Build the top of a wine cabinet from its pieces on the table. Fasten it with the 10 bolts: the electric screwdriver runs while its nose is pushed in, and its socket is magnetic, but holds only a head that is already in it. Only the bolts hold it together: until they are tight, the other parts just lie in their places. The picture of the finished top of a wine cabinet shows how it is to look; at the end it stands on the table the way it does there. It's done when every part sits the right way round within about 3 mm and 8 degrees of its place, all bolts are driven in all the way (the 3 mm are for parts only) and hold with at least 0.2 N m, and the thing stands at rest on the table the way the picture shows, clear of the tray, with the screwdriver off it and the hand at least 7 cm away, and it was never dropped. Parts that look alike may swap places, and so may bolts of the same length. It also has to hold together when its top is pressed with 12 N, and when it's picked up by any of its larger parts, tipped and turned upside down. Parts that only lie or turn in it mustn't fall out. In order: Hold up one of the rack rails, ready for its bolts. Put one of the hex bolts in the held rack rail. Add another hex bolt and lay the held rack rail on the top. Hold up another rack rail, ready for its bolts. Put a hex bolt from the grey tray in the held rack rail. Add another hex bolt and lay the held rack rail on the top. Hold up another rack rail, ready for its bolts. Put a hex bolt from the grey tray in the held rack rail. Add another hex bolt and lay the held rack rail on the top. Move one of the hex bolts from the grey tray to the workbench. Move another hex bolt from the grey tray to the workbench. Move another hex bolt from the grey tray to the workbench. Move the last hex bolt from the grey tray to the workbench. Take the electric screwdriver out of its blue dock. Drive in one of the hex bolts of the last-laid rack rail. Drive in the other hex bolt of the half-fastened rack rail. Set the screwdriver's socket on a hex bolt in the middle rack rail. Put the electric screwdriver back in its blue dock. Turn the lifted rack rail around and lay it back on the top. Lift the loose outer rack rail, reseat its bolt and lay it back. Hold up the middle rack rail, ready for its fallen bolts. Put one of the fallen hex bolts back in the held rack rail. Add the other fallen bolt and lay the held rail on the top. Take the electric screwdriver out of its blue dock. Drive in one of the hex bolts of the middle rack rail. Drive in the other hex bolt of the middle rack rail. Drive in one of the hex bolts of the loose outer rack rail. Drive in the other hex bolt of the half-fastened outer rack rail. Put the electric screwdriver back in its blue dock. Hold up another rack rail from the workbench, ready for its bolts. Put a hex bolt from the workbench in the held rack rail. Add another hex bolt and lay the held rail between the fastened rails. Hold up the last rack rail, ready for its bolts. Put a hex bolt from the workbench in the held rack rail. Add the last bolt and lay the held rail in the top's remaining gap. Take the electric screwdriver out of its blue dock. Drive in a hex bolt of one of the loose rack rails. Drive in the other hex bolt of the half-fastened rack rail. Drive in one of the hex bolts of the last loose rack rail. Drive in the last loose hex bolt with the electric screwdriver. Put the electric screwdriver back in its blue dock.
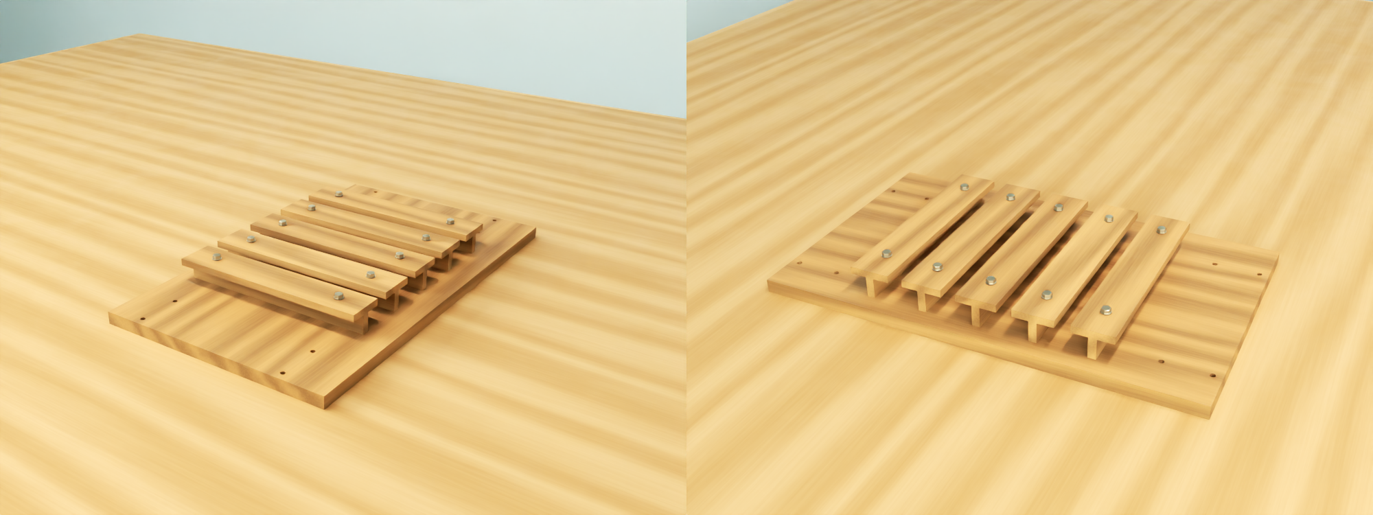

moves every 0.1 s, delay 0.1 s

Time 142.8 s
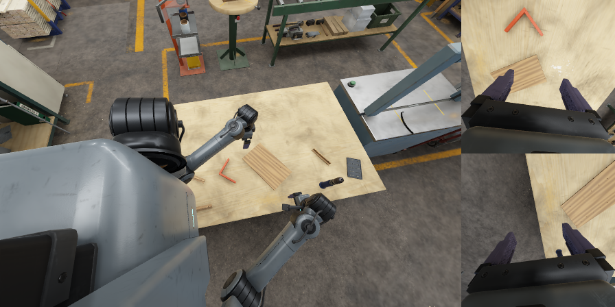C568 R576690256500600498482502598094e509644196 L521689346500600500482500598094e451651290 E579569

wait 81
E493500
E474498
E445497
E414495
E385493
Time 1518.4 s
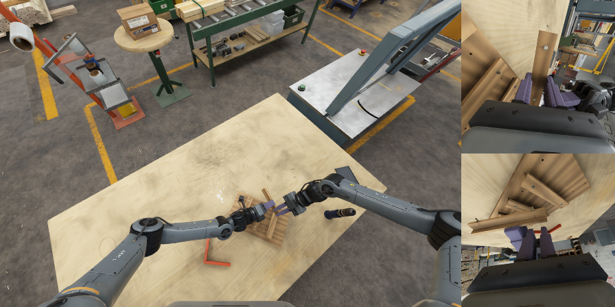C565 R558703267438573472541500409014e634597243 L557712278582541539537409518028e433645244 E500564

R517492508505502489500 L483502499498503509500
R519497509506502485500 L472504497496505516500
R520500511507502483500 L461505497494507521500
R522501511508502482500 L453505495493508525500
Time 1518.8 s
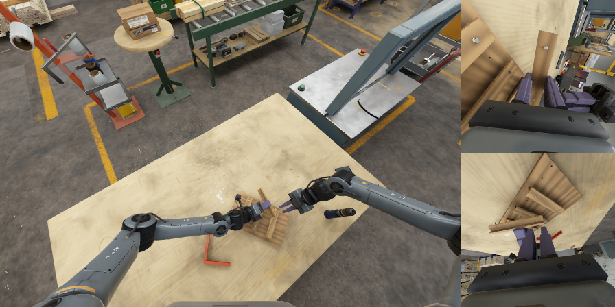C565 R566700271452586480539500408014e637592241 L547713277575557533554418519028e423640251 E500564

R522501511508502482500 L449505494492509527500
R523501510507502481500e500493504 L447504495492509528500
R523501511507502482500 L446504496492509529500
R522501510508502483500 L446503497492509529500e506481523
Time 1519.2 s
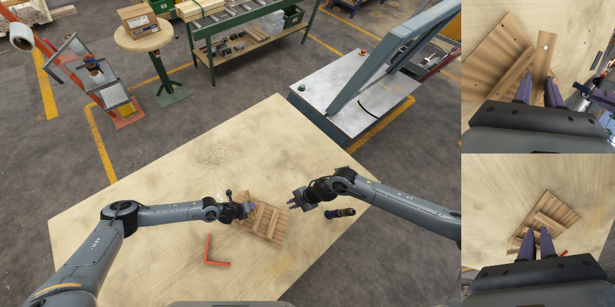C565 R576701276478597492536500407014e638590241 L524715274549585517584448517028e416630260 E500564

R520501507507502484500 L447502496492509528500
R514500507505502488500 L449501496493508526500
R509499505503501493500 L456500497494507523500
R505499502501500496500 L468500498495505518500
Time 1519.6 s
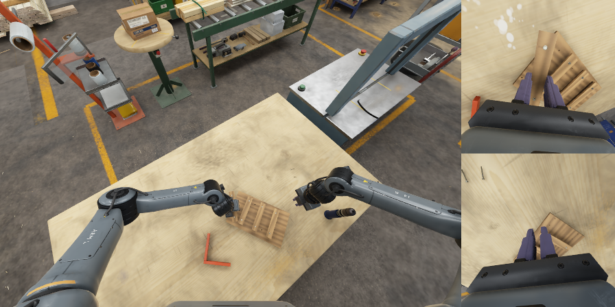C565 R584701280498600501533502406014e637590243 L501716273514599504599486509028e421625267 E500564

L481500498497503512500
L491500499
hold
L500500499499500500500
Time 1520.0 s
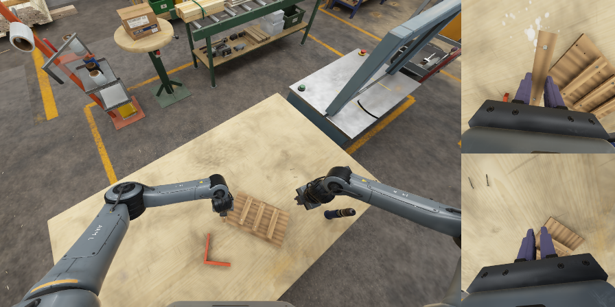C565 R585701280500600502534502406014e637590243 L493716272500600500600500505028e424624269 E500564

hold
hold
B500500499
B500500491
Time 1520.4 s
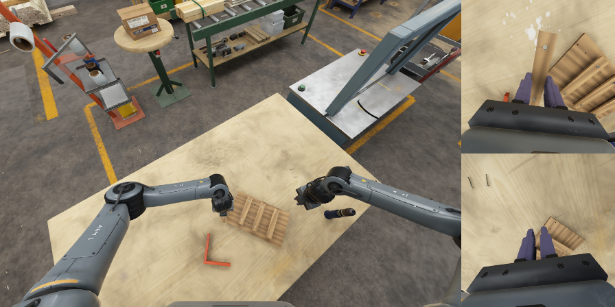C565 R585701280500600502534502406014e637590243 L494716272500600499600500505028e424624269 E500564

B500500477
R501500500 B500499462
B499499449
B499499439
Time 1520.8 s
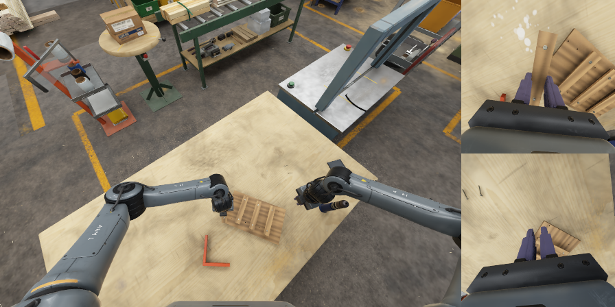C564 R584695278500600502530502405014e634584240 L492710273500600499600500502028e423618272 E500564

B499499433
B499499430
L500500500 B499500431
B500500435
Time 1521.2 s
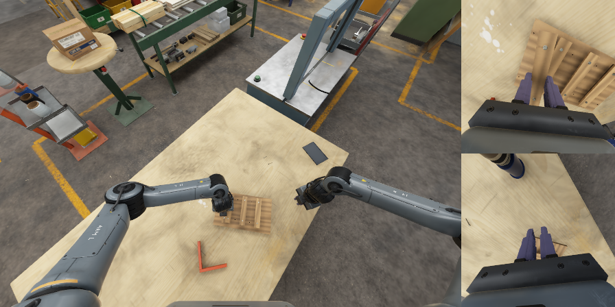C564 R591701274500600502529502404014e640590235 L499716271500600499600500500028e429624271 E500564

B500499442
B500499452
B500499465
B500500480
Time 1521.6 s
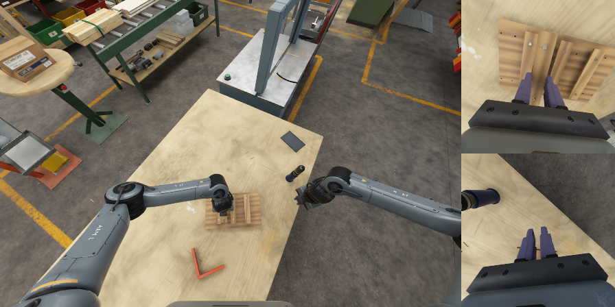C564 R587696283500600502531502405014e637585245 L495711277500600499600500503028e425618276 E500564

hold
hold
hold
hold
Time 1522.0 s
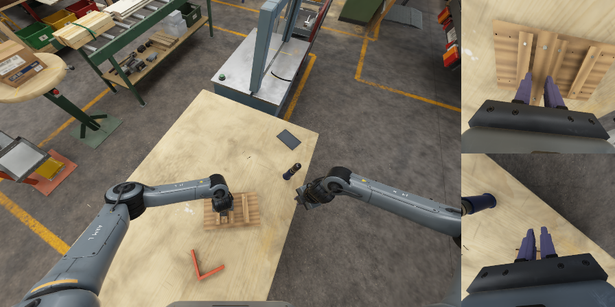C564 R577695278500600502534502406014e629584242 L486710270500600499600500506028e416618266 E500564

hold
hold
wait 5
L500503499
L499506497501500501500
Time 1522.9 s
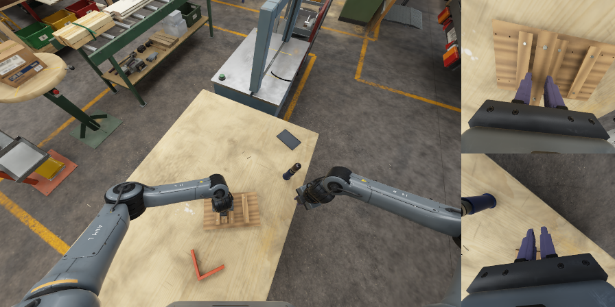C564 R577695278500600502534502406014e629584241 L486711270500600499600500505028e416618266 E500564

L499511496
L500515497501501501500
L500515499
L500511500
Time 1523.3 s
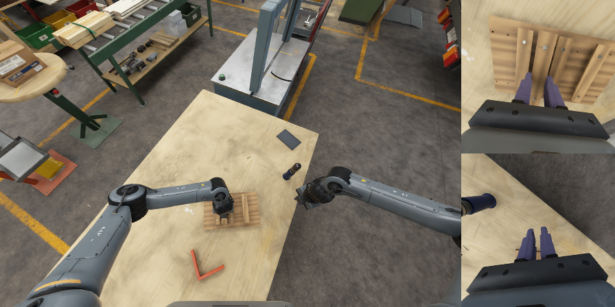C564 R578695278500600502534501406014e629584242 L486716268498600501600502505028e418620265 E500564

L500506500
hold
L500500500
hold
hold
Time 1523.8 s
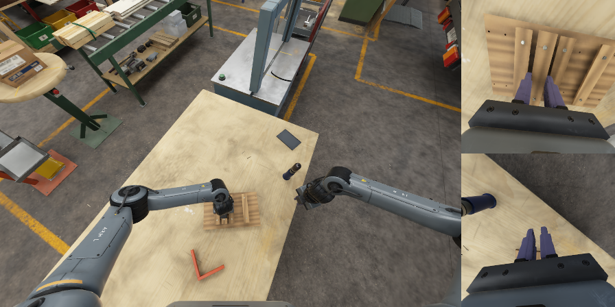C564 R577695278500600502534502406014e629584242 L486718268498600501600502505028e418621264 E500564

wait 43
L499502501500499501500
L499504502
L499505502500499502500
L499505501500499504500
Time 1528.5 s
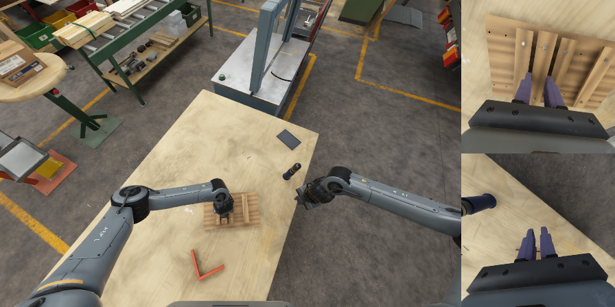C564 R577695278500600502534502406014e629584241 L485719269496600501600504506028e419621264 E500564

L500505500500500505500
L501504500499500505500
L501503500499500503500
L500503500500500502500
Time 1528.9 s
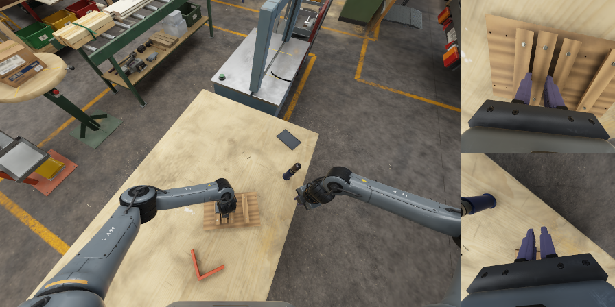C564 R578695278500600502534501406014e629584242 L485721269490600500599510506028e425622265 E500564

L500503500
hold
L501501500
L501501500500500499500
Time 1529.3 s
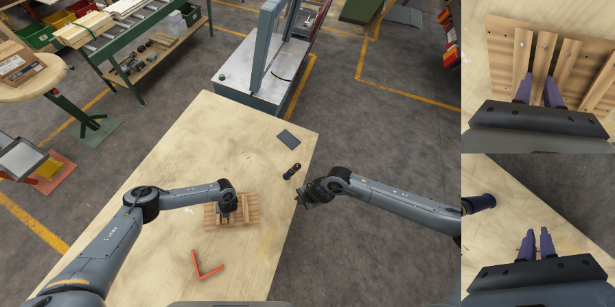C564 R577695278500600502534502406014e629584242 L486722269489599500599511506028e426622264 E500564

L502501500500500498500
L501501499500500496500
L501501499500500494500
L500501499500500493500
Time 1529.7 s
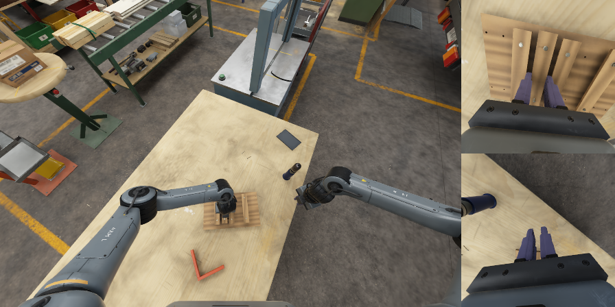C564 R577695278500600502534502406014e629584241 L486723269495600500600505506028e422622264 E500564

L500501499500500494500
hold
L500500499
L500500498
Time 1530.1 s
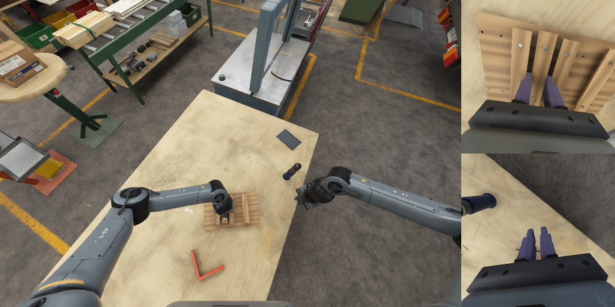C564 R577695278500600502534502406014e629584241 L486723269500600501600500506028e418622263 E500564

L499500497500500500500
L499500497
L500499499
L500499500
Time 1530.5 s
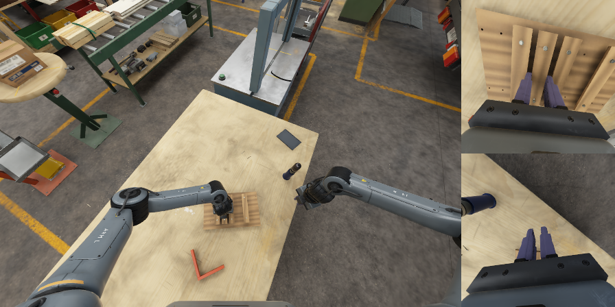C564 R577695278500600502534501406014e629584242 L486723268500600501600500506028e418622263 E500564

hold
hold
hold
hold
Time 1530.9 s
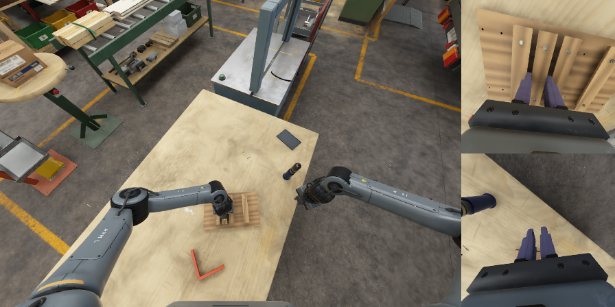C564 R577695278500600502534502406014e629584242 L486723268500600501600500506028e418622263 E500564

hold
hold
hold
hold
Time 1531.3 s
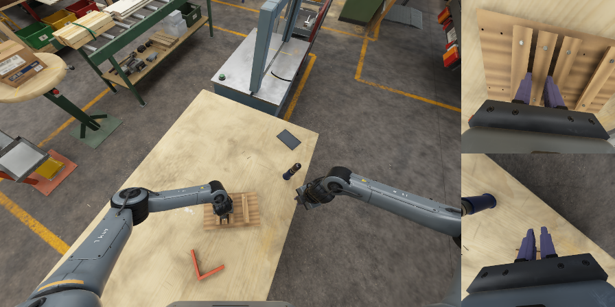C564 R577695278500600502534502406014e629584241 L486723268500600501600500506028e418622263 E500564

hold
hold
hold
hold
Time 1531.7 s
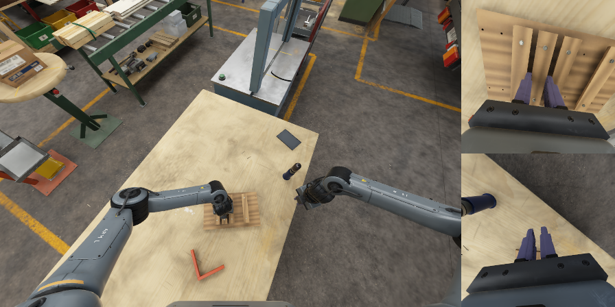C564 R577695278500600502534502406014e629584241 L486723268500600501600500506028e418622263 E500564

L500500500500498500500
L500500500500496500500
L500500499500499500500
L500500498500503500500
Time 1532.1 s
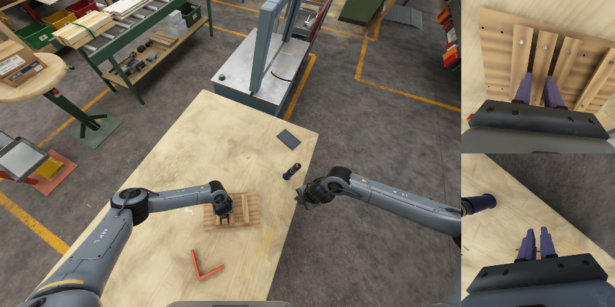C564 R577695278500600502534502406014e629584241 L486723268500600501600500508028e418623263 E500564

L500500499500504500500
L500500501500504500500
L499500502500501500500
L499500502500496500500
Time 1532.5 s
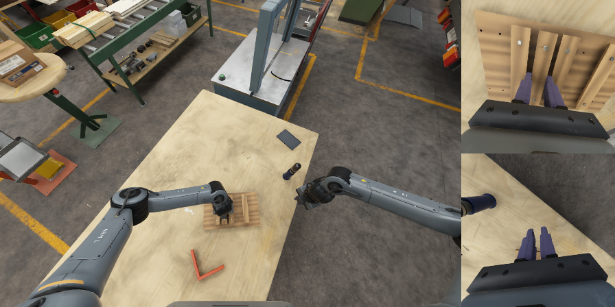C564 R577695278500600502534501406014e629584241 L486723268500600501600500504028e418622263 E500564

L500500500500495500500
L501500498
L500500498500501500500
L500500499500504500500
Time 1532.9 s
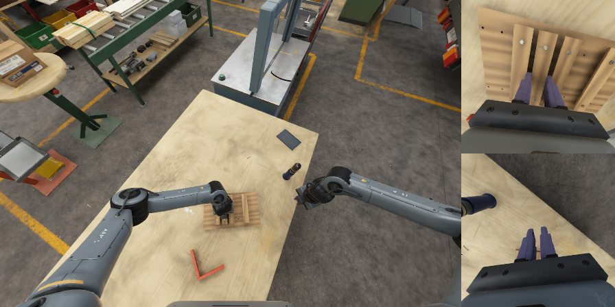C564 R577695278500600502534502406014e629584241 L486723268500600501600500507028e418623263 E500564

L500500501500504500500
L500500501500501500500
L500500501500498500500
L500500500500496500500
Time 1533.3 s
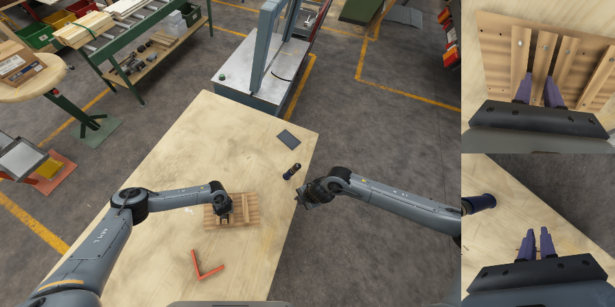C564 R577695278500600502534502406014e629584241 L486723268500600501600500506028e418622263 E500564

L500500499
L500500498500501500500
L500500499
L500501500
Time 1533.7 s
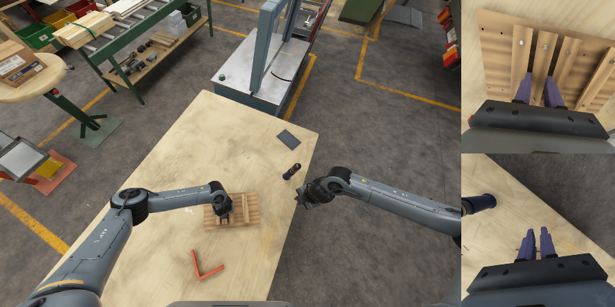C564 R577695278500600502534502406014e629584241 L486723268500600501600500506028e418623263 E500564

hold
L500502500
hold
hold
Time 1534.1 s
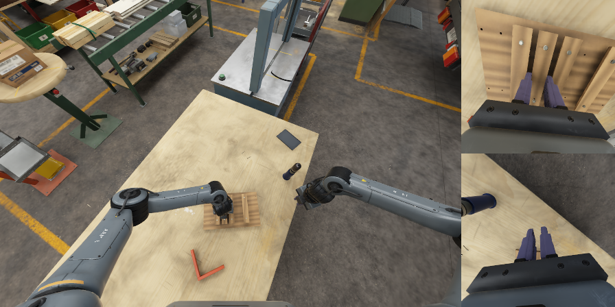C564 R577695278500600502534502406014e629584241 L486723268500600501600500506028e418623263 E500564

hold
hold
hold
hold
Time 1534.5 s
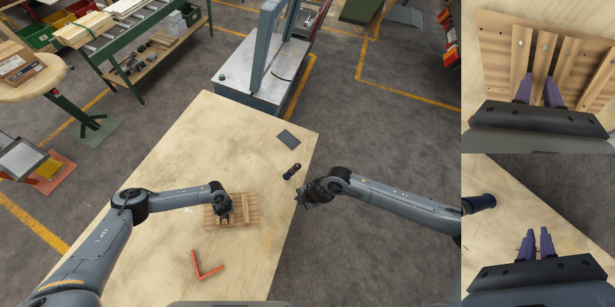C564 R577695278500600502534502406014e629584241 L486723268500600501600500506028e418623263 E500564

hold
hold
hold
hold
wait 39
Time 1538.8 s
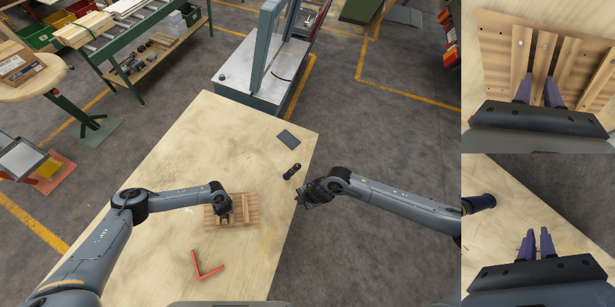C564 R577695278500600502534502406014e629584241 L486723268500600501600500507028e418623263 E500564

L500500500500500500514
hold
hold
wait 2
L500500500500500500497
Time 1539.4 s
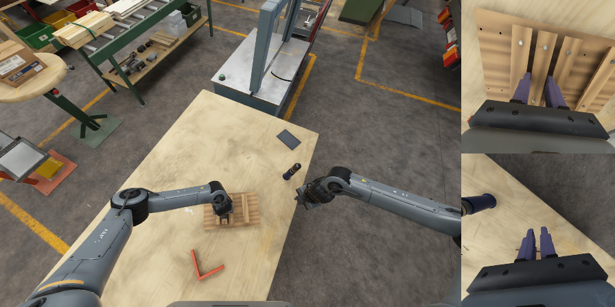C564 R577695278500600502534502406014e629584241 L486723268500600501600500507032e418623263 E500564

hold
hold
L500500500500500500507
hold
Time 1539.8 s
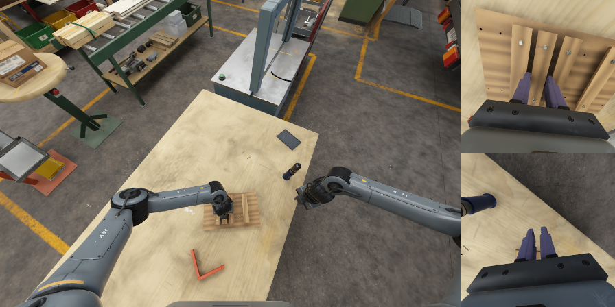C564 R577695278500600502534502406014e629584241 L486723268500600501600500507029e418623263 E500564

hold
hold
hold
hold
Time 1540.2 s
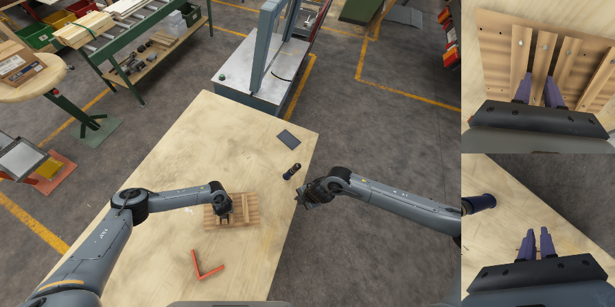C564 R577695278500600502534502406014e629584241 L486723268500600501600500507029e418623263 E500564

hold
hold
hold
hold
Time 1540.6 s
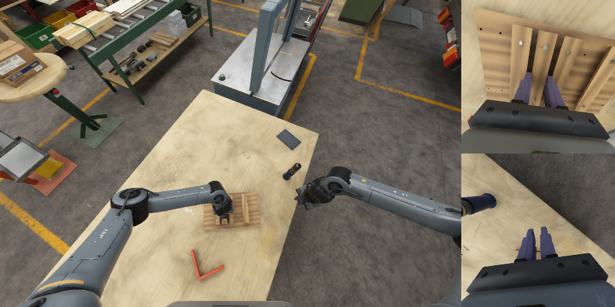C564 R577695278500600502534502406014e629584241 L486723268500600501600500507029e418623263 E500564

hold
hold
hold
hold
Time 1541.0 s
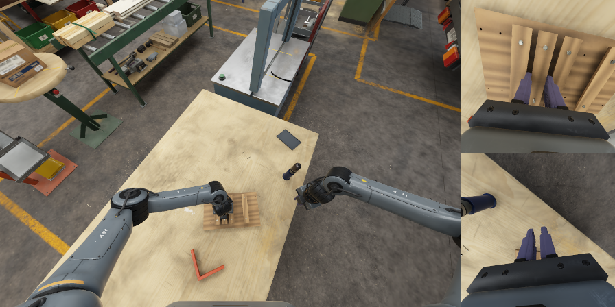C564 R577695278500600502534502406014e629584241 L486723268500600501600500506029e418623263 E500564

L500500500500500501500
L500500500500500502500
L500500500500500503500
L500500500500500503500
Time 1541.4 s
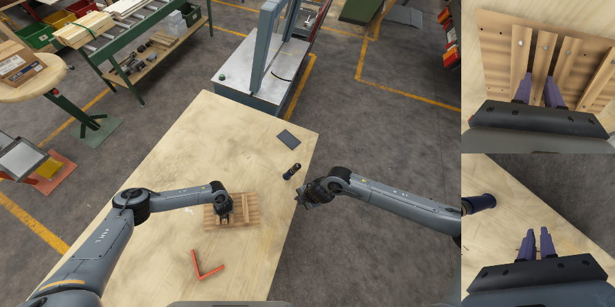C564 R577695278500600502534501406014e629584241 L486723268497600501600502507029e420623263 E500564

hold
L500500500500500498500
L501499500500500495500
L501499500500500495500
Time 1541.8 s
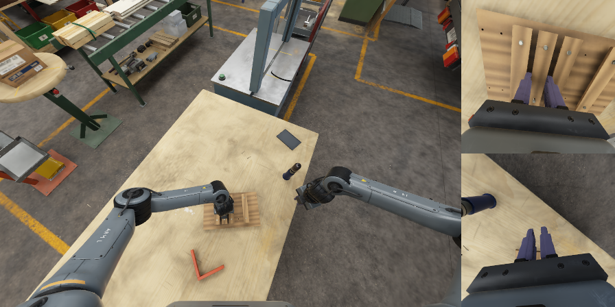C564 R577695278500600502534502406014e629584241 L486723268500600501600500506029e418623263 E500564

hold
L500499500500500503500
L500498500500500507500
L500498500499500507500
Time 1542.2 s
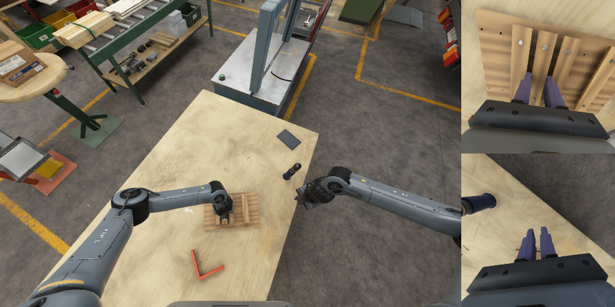C564 R577695278500600502534501406014e629584241 L486723268497600501600503506029e420623263 E500564

L500499500499500505500
L500498500500500501500
L500498500501500496500
L500498500501500494500
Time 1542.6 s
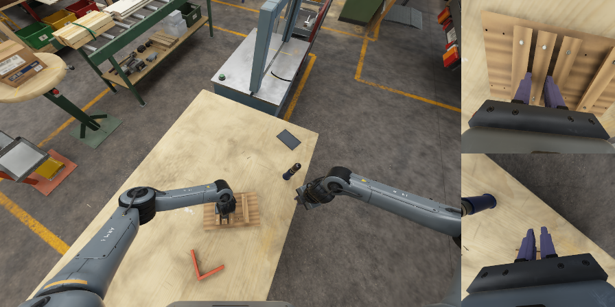C564 R578695278500600502534501406014e629584241 L486722268495600501600505506029e421623264 E500564

L500499500500500495500
hold
hold
hold
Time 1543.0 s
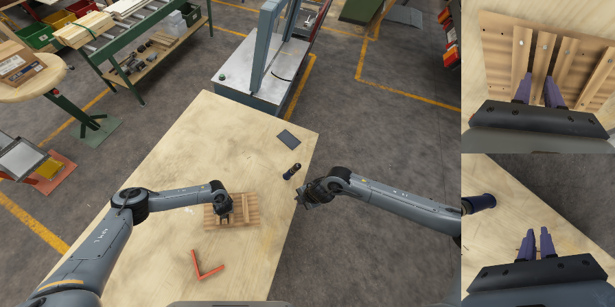C564 R577695278500600502534502406014e629584241 L486722268499600501600501506029e418622263 E500564

hold
hold
hold
hold
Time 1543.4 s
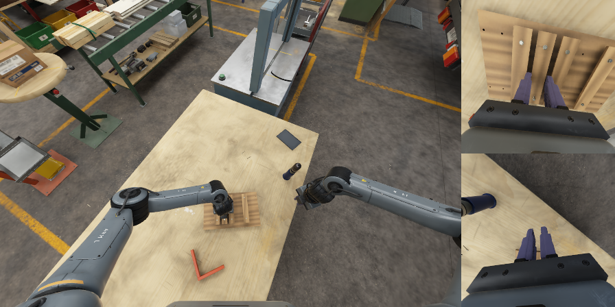C564 R577695278500600502534502406014e629584241 L486722268499600501600500506029e418622263 E500564

hold
L500499500
hold
L500500500
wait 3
